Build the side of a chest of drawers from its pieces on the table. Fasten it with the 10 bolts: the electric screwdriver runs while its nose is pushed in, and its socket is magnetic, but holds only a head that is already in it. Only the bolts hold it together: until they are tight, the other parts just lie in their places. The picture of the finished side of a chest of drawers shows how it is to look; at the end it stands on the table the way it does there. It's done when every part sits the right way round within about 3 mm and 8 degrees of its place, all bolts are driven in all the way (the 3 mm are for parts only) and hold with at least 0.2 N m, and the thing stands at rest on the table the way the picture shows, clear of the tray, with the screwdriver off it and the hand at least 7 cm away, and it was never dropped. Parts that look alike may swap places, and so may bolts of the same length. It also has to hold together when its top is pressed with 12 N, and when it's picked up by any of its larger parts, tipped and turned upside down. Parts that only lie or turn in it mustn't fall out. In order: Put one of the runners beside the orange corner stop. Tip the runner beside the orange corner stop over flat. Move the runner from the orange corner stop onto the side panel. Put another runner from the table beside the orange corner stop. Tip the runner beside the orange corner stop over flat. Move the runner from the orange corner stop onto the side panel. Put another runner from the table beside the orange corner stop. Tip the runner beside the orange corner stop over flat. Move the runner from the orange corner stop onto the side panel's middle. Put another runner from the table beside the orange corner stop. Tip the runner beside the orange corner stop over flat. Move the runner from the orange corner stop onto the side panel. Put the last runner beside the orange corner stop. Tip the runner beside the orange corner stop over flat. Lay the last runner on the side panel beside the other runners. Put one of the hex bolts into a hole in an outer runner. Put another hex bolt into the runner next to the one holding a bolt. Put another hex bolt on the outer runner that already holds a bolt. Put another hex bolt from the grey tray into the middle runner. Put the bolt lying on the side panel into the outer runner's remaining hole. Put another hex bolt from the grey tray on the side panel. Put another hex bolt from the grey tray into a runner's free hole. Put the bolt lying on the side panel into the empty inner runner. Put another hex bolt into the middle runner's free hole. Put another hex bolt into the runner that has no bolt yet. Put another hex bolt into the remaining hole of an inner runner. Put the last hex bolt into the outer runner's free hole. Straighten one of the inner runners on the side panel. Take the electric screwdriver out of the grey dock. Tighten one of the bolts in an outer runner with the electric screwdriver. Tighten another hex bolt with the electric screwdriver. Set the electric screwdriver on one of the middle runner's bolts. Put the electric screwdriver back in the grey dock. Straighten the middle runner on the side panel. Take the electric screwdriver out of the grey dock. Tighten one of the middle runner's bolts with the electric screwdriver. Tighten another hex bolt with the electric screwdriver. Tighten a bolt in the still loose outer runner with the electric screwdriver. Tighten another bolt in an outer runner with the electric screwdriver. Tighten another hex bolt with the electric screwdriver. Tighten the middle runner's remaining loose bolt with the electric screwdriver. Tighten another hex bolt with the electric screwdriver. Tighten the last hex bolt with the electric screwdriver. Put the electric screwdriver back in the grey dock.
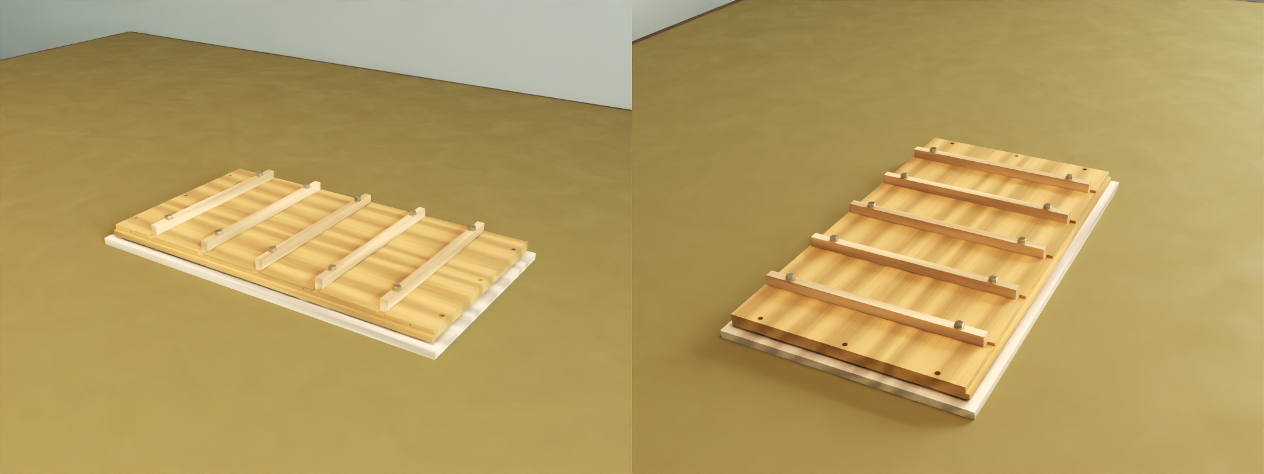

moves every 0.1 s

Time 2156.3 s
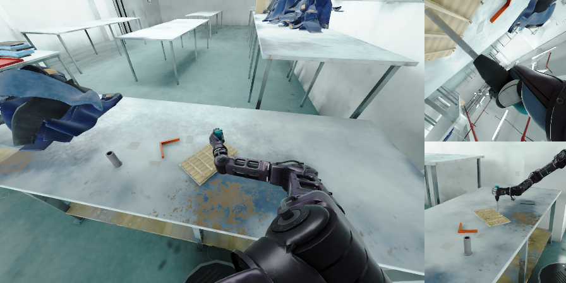C545 R512626387551501586414508550000t514538601i518544603m504541602r490543602l477553592e566601307 E466544

R501503499501501501500t504519491m500498499
R501503499
R500501499
hold
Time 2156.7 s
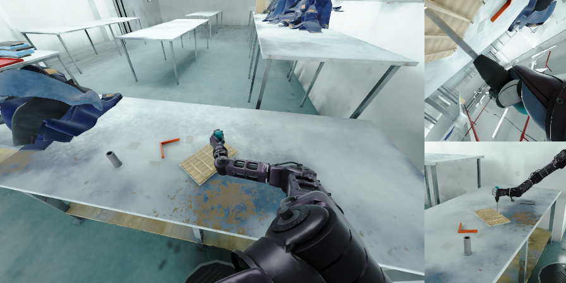C545 R513627387551500586414506551000t514538601i518544603m504540602r490543602l477553592e566602307 E466544

hold
Rl501499500
R499499499
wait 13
Rt505519490
R500499499
R500500499
Rt504518491i498478487
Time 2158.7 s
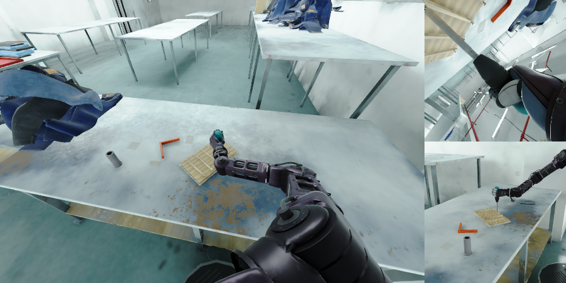C545 R513628387551500586414506551000t515539600i518544603m504540602r490543602l477553592e566602307 E466544

R499500498
R499500498
hold
R500500499
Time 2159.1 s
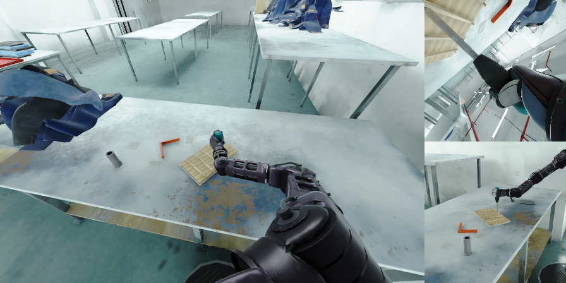C545 R513628387551500586414506551000t514539600i518544603m504540602r490543602l477553592e565602307 E466544

hold
R499500499
R499500499
hold
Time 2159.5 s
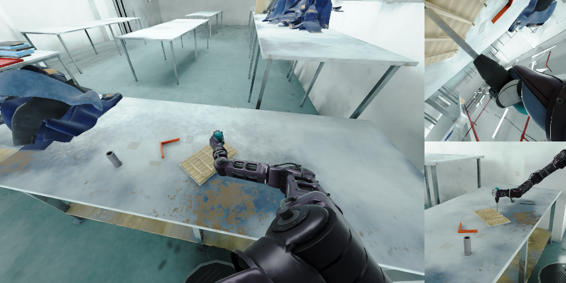C545 R512629387551500586414506551000t514539600i518544603m504540602r490542602l477553592e565603307 E466544

hold
R500499498
hold
hold
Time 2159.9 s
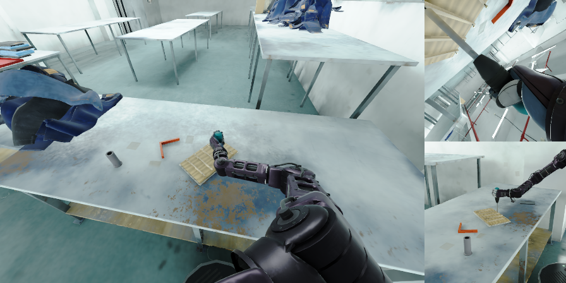C545 R513629387551500586414506551000t514539600i518544603m504540602r490542602l477553592e565603307 E466544

hold
hold
hold
hold
